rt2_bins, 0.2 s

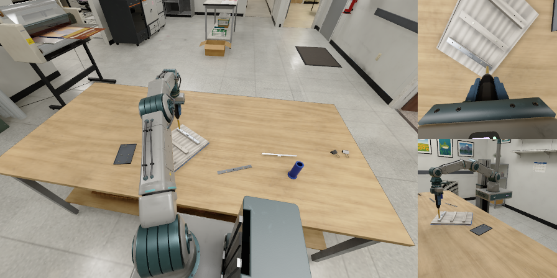R 264 -679 169, 0 1 -100, 99 15 0, 29. Base. Head -80 47. Camera -62 71 786, 12 -67 -73, -98 -17 0

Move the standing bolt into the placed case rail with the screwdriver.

0 129 129 127 128 128 128 210 128 128 128 128 128
